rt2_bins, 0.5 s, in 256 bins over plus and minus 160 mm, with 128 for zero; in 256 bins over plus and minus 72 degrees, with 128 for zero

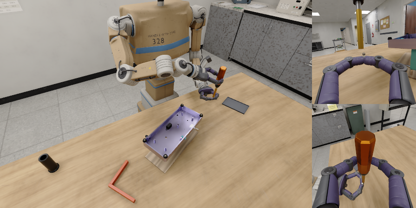R 491 60 292, 26 90 -36, 93 -33 -16, 22, tips 0 -19 145, 0 19 146. L 475 79 125, 88 -43 18, -43 -90 -8, 0, tips 0 6 130, 0 -6 130. Base. Camera 911 -528 717, -65 35 -68, 49 87 -2

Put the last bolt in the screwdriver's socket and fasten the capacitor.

0 128 128 128 128 128 128 241 128 128 128 128 128 128 131 130 134 126 127 128 255 128 128 128 128 128 128 128 128 128
